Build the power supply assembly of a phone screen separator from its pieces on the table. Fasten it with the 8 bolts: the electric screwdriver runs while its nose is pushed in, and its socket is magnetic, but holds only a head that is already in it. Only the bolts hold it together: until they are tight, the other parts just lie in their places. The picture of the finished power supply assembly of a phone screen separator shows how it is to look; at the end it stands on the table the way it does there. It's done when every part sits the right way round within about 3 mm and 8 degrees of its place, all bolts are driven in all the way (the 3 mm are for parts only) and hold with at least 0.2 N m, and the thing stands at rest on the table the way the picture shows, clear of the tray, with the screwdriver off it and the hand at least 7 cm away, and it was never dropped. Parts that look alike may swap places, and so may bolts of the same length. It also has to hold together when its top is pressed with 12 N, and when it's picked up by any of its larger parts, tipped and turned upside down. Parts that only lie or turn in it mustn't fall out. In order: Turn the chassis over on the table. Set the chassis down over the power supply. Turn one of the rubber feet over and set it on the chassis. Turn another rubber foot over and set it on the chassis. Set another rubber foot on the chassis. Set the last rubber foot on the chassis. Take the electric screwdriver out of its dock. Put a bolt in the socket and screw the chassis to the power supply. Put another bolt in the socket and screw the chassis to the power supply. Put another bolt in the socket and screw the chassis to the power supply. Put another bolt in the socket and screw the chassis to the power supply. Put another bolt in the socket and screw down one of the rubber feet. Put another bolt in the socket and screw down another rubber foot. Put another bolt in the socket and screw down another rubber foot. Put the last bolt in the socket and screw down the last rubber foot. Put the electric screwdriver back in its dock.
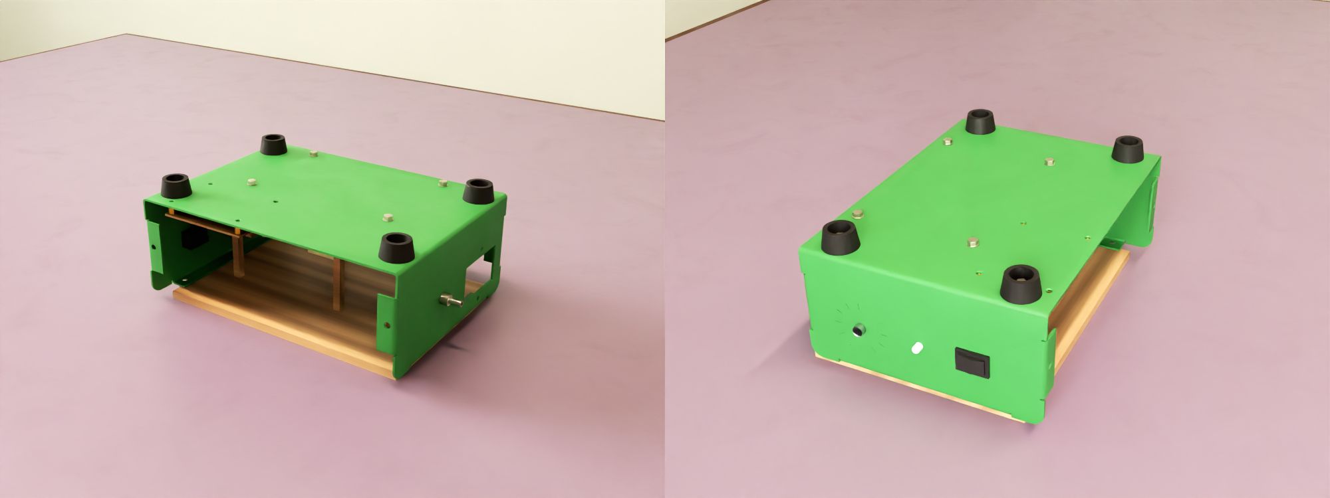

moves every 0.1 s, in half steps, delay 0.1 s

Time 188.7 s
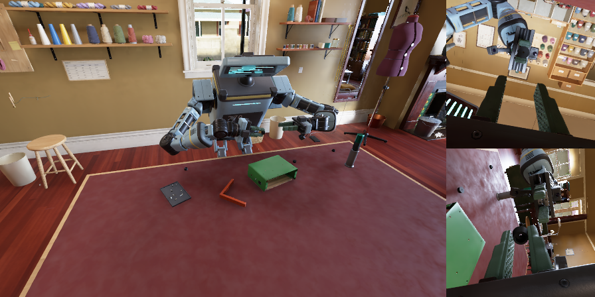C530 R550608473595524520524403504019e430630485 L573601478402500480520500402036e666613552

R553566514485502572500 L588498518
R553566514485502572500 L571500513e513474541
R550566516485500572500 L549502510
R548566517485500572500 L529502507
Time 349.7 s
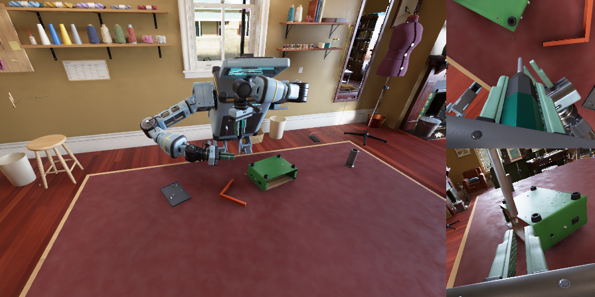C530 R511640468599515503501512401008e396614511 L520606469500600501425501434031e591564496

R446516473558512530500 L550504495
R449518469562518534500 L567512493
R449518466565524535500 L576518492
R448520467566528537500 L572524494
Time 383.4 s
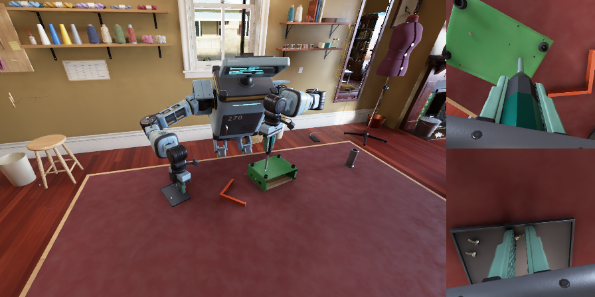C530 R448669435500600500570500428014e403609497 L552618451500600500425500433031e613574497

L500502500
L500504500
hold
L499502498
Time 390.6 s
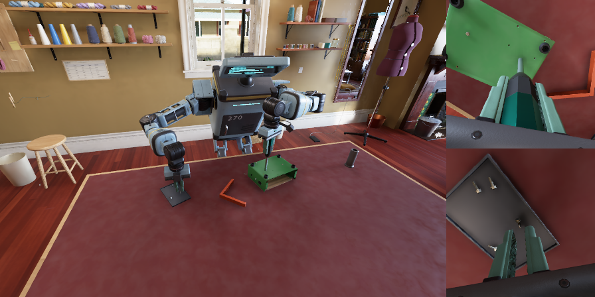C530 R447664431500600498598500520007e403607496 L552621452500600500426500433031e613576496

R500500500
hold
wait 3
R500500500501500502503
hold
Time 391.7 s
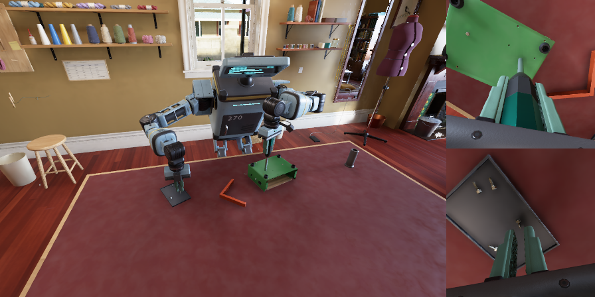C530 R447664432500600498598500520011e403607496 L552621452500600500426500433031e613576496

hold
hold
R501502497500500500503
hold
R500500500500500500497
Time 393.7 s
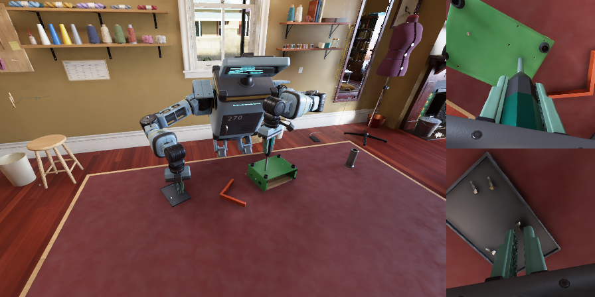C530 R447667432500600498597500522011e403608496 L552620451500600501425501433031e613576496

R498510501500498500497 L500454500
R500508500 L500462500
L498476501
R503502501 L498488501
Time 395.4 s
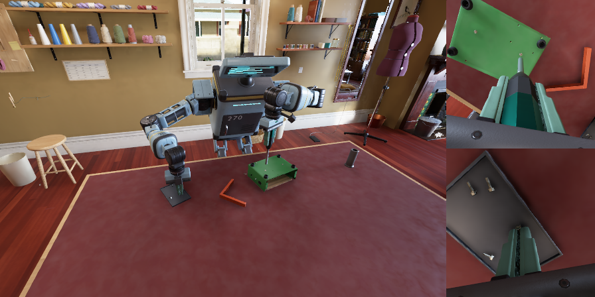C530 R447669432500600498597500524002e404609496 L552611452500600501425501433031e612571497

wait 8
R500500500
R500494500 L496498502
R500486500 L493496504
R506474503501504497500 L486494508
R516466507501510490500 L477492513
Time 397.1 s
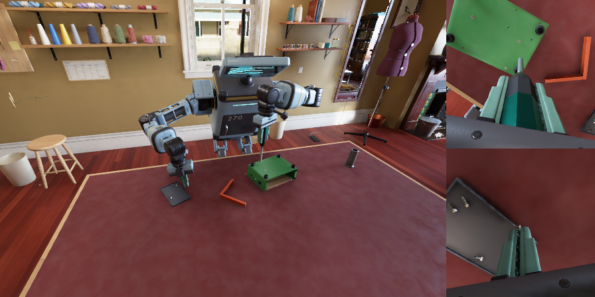C530 R459658437522598500597478497002e401606500 L543608456500600500425501433031e607569496

R599474551526562444500e478492530 L464488518
R602472553532562441500 L464488518
R601472551539558442500 L465488519
R598474549546554443500 L465488519
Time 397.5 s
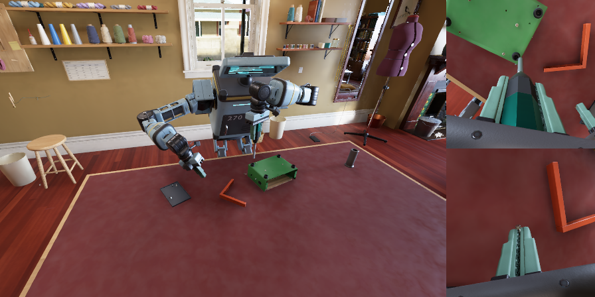C530 R481653449561580502568449448002e396606506 L535606460500600500425501433031e601567496

R597472547551548442500 L464488518
R597468552555544442500 L464488518
R594466551560538444500 L465488519
R592466550563530445500e507536505 L463488520
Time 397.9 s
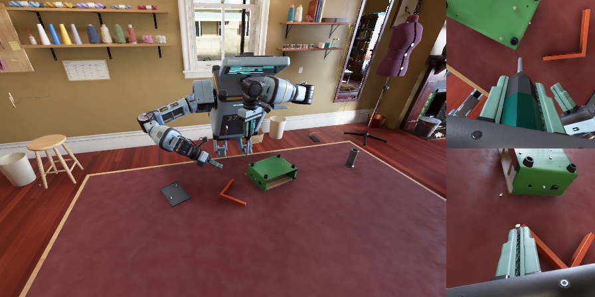C530 R502646460589546503524460411002e396610509 L527604464500600501425501433031e595566495

R582470546559522449500 L466490517
R571476538553516455500 L471490514
R552482528541510466500 L481492511
R536486519527504478500 L488496507
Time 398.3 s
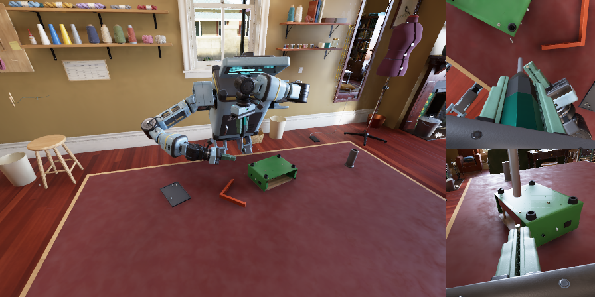C530 R516641468599516503505491400002e399618509 L521602467500600500425501433031e591564496

R518492508513502491500 L493498504
R506498503504500495500
hold
hold
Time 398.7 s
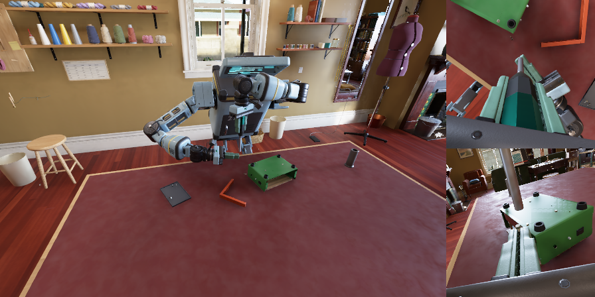C530 R520639469600508503503500400002e401623510 L520602468500600500425501433031e590564496

hold
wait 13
L497504504
L497512506
L493518508500494500500
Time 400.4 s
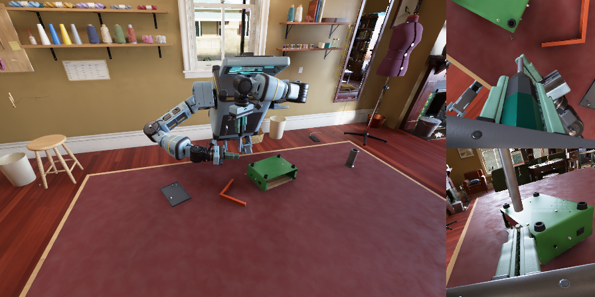C530 R520639469600508503503500400002e401624510 L520603468500600500425500433031e590564496

L493518508500480500500
L496514505500462500500
L498508501500444500500
L500504500500430500500
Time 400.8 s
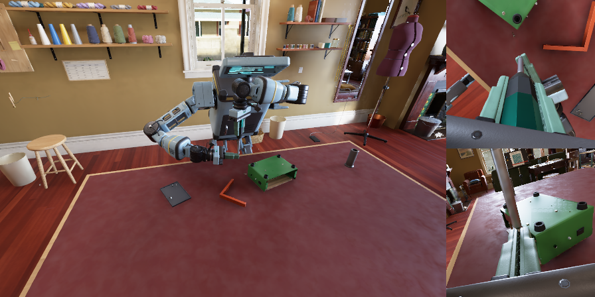C530 R520639469600508503503500400002e401624510 L518607469500600500446501416031e590566495

L500504500500420500500
R500496500500500500500 L500502500500414500500
L500502500500412500500e501484506
R500496500 L500502500500412500500
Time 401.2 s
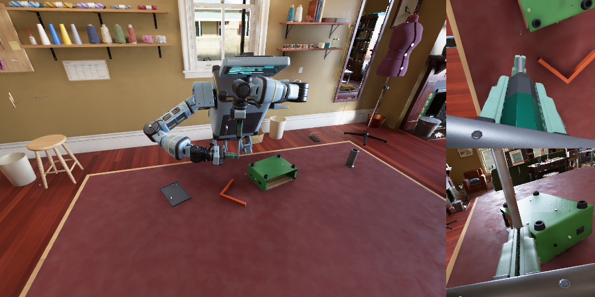C530 R520640469600509503503500400002e401623510 L519607469500600500508500400031e590563496

L500504500500414500500
L500502500500416500500
L500504500500422500500
L500504500500438500500
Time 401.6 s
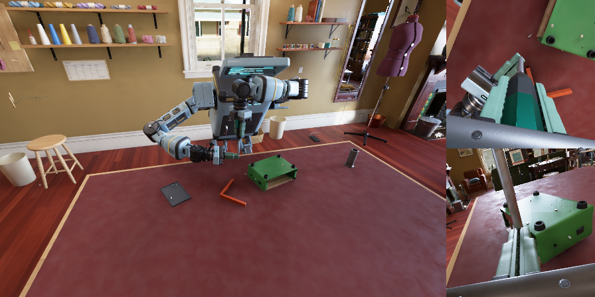C530 R520639469600509503503500400002e401624509 L519607469500600500565500424031e590560497

L498502501500460500500
L498502501501480502500
hold
hold
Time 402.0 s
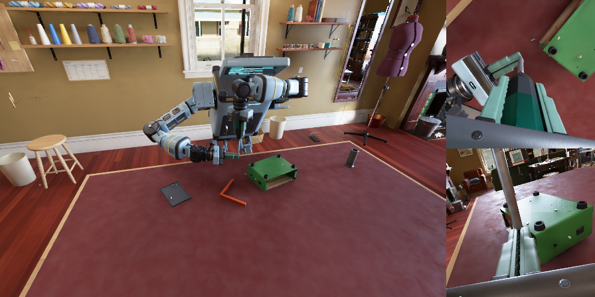C530 R520639469600509503503500400002e401624509 L519607469500600501579500438031e590559498

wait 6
L498502501500502500500
L498502501500514500500
L499502503500532500500
L501502502501554502500
L502502499501572502500e504510495
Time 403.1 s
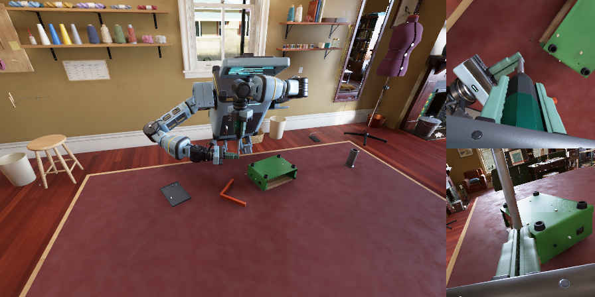C530 R520639469600509503503500400002e401624509 L518607469500600500568500426031e590560497

L502502499500582500500
L500502500500582500500
L498504501500584500500
L500502500500584500500
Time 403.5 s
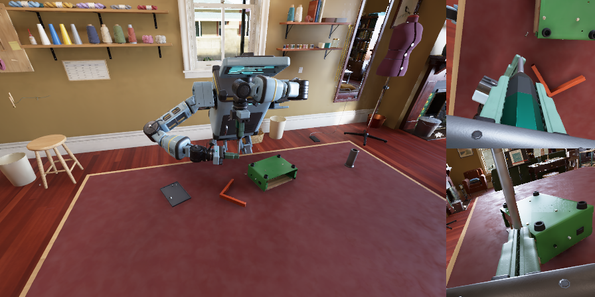C530 R520639469600509503503500400002e401623510 L519607469501600501514500401031e590563496

L500502500501580502500
L500500500501574502500
L500500500500570500500
L500502500500566500500
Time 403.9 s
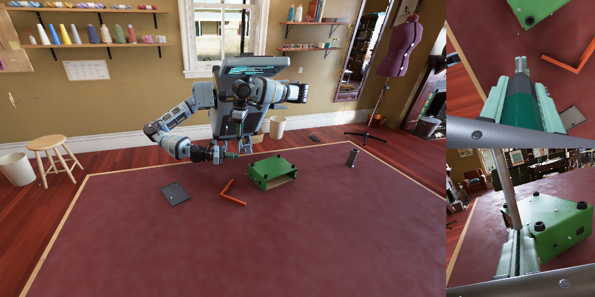C530 R520639469600509503503500400002e401623510 L519608469501600501456501410031e590566495

L500502500500554500500
L500502500500542500500
L498500501500524500500
L500500500500508500500
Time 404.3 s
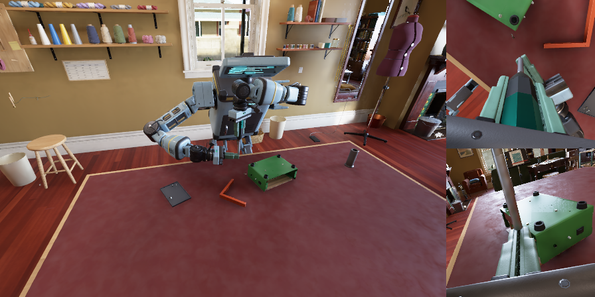C530 R520639469600509503503500400002e401623510 L519608469501600501426501433031e589567495

L500500500
hold
hold
hold
hold
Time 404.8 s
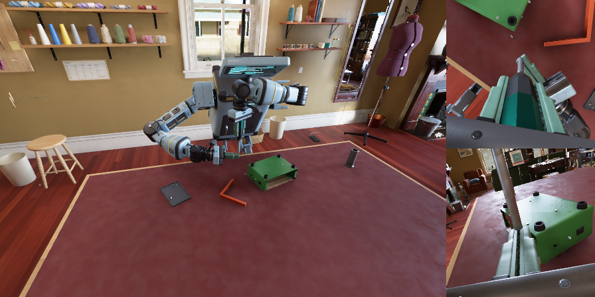C530 R520639469600509503503500400002e401623510 L519608469501600501425501434031e589567495

hold
hold
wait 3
R500500500500500500514
R500500500500500500510
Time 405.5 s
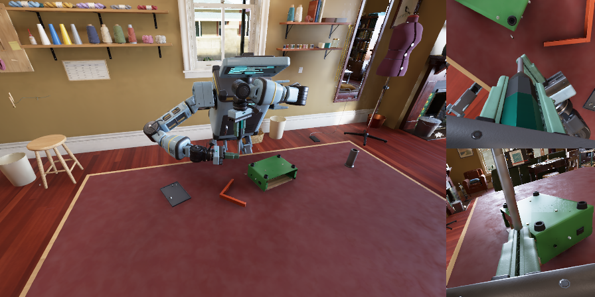C530 R520639469600509503503500400008e401623510 L519608469501600500425501433031e589567495

hold
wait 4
R498500501
R496500500 L500496500
R486500499501500502500 L500494500
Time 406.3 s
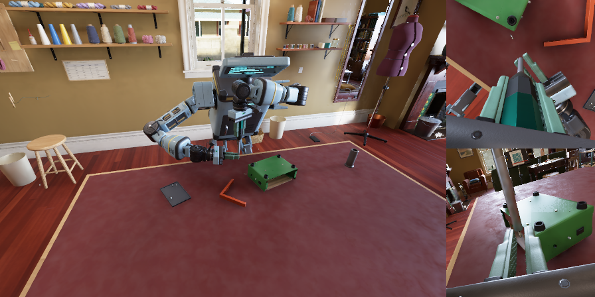C530 R520639469600509503503500400012e401623510 L519608469501600501425501433031e590567495

R474500498502500504500 L500490500
R456504495509500511500 L505486502
R439510488516500525503 L514484504
R423518481525500541500 L533488507
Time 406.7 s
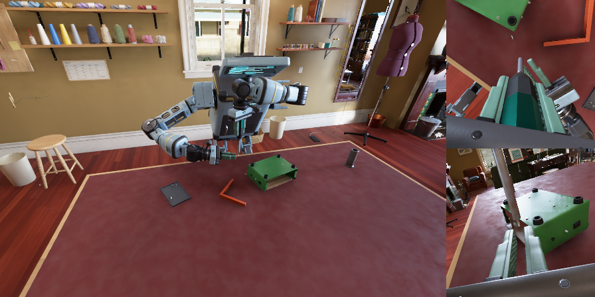C530 R512640468599515504503505400012e396615512 L519606469501600501425501433031e591566495

R411524476533502552497 L552496512
R402530472539506563500 L575502516e577502508
R399532471540510569500 L589506521
R396532468540514572500 L598510524
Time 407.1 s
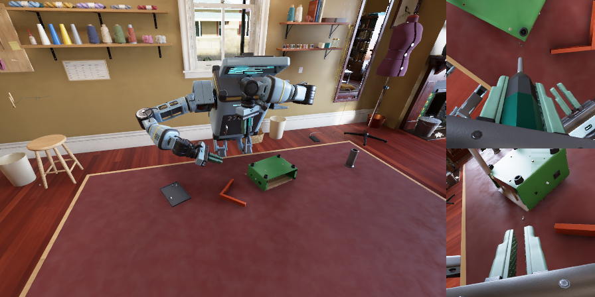C530 R495645464588547509495526404012e392603512 L530606472501600500425501434031e601566496

R392532466537518571500 L598512521
R391532469533522573500 L597516519
R392530473530522575500 L595516519e588514536
R392530473525524575503e523504460 L585518517
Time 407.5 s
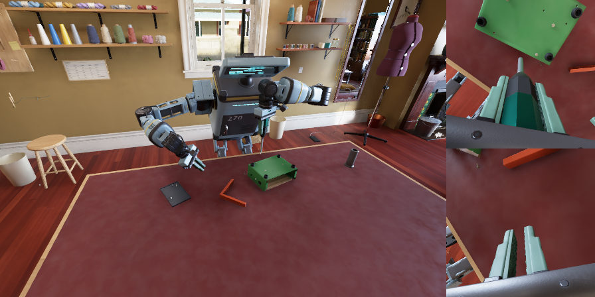C530 R468652456549585518459541419012e395602506 L554609477501600500425501433031e627571503

R394528469521526575500 L571520513
R397524470515526574497 L550522509
R403524473513524568500 L532522508
R420524480508518555500 L515516506
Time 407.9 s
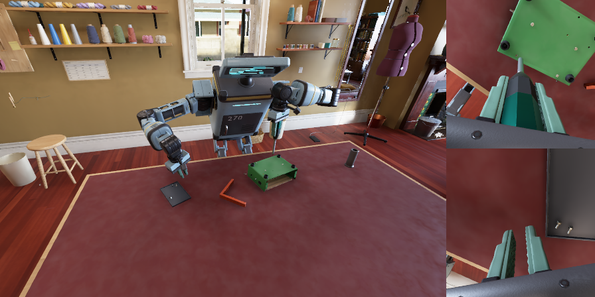C530 R444658450502596527426520436012e401603498 L568614480501600501425501434031e638575509

R445526487504512541500 L504510500
R468522492503506526500
R487518498500502512500 L500502500
R496510502500500504500
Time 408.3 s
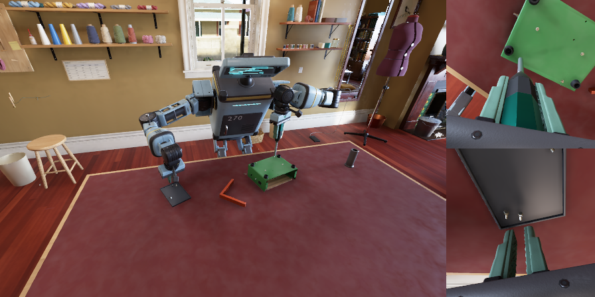C530 R434662447481593531418502443012e403605495 L569616480501600501425501434031e639576509

R501504502501500502503
hold
R502500499500498500497
R500500500
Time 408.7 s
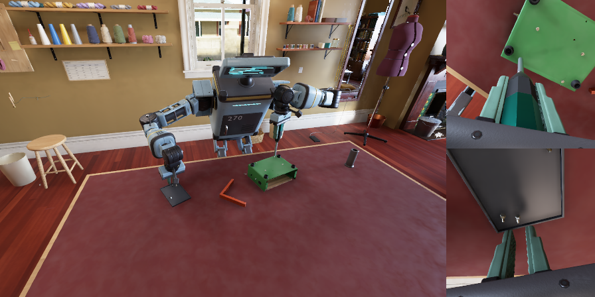C530 R433663447479593531417500444015e404605495 L569617480501600501425501433031e639576509

R500500500499500498497
hold
R500500500500500500500
hold
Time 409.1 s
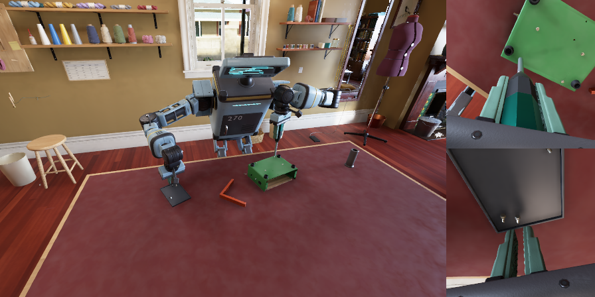C530 R433663447479593531418500443010e404605495 L569617480501600501425501433031e639576509

hold
hold
hold
hold
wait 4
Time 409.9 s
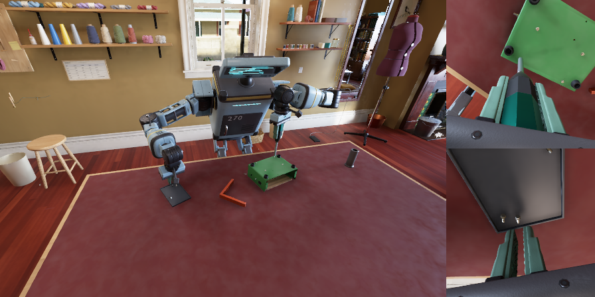C530 R433663447479593531418500443010e404605495 L569617480501600501425501433031e639576509

hold
hold
hold
hold
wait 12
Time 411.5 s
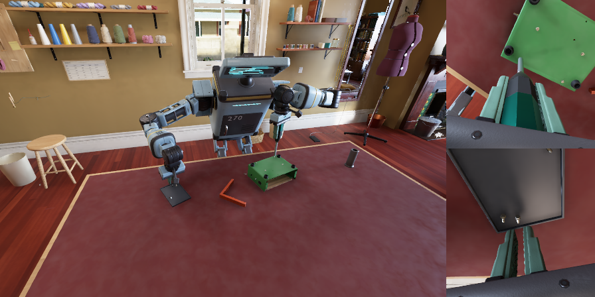C530 R433663447479593531418500443010e404605495 L569617480501600501425501433031e639576509

R498504501 L496498502
R499508503500502500500 L495500503
R499514503500504500500 L492502507
R501516502500506500500 L492502507
R503516501 L496502505
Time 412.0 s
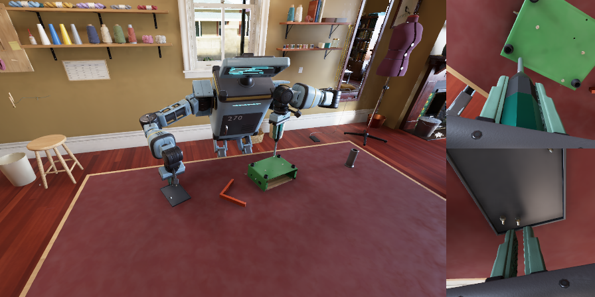C530 R433665448479593531417500444010e404606495 L568617481501600501425501433031e638576509

R501512502 L498502501
R499508503 L500502500
R498506501 L500502500
R500504500 L500502500
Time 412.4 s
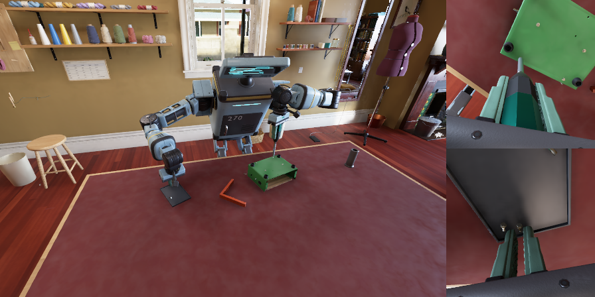C530 R433668448480593531416500446010e404607495 L567618481501600501425501433031e638576508

hold
hold
R502502499500500500497
hold
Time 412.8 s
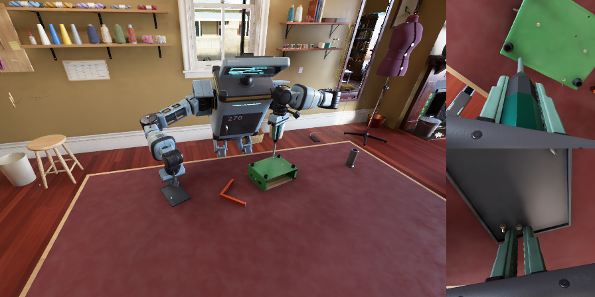C530 R433668448480593531416500446010e404607495 L567618481501600501425501433031e638576508

R500502500
R500502500500500500497
hold
hold
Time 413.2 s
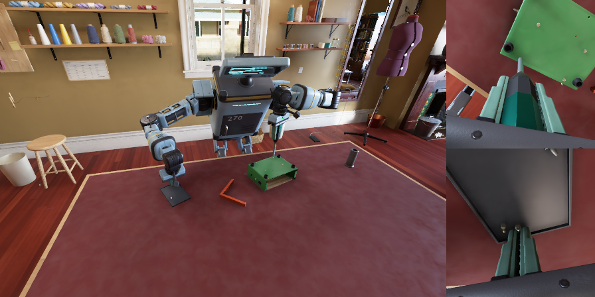C530 R433668448480593532416500446002e404607495 L568618481501600501425501433031e638576508

R500502500499500498507
hold
R500502500500500500500
hold
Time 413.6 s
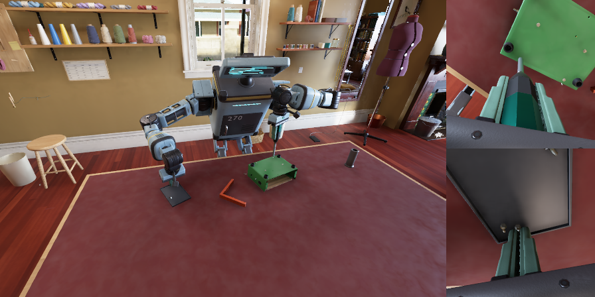C530 R433668448480593531416500446002e404607495 L568618481501600501425501433031e638576508

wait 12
L500500500
hold
L500500500
L499502498
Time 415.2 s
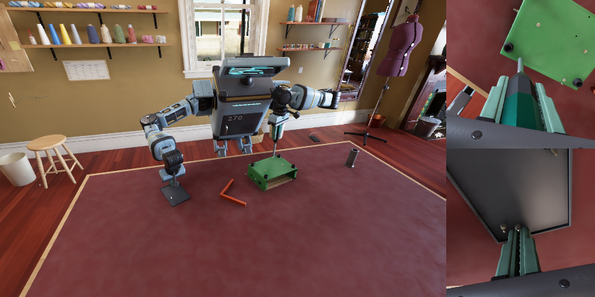C530 R433668448480593531416500446002e404607495 L568618481501600501425501433031e638577508

L499504498
hold
L499500498
L500502500
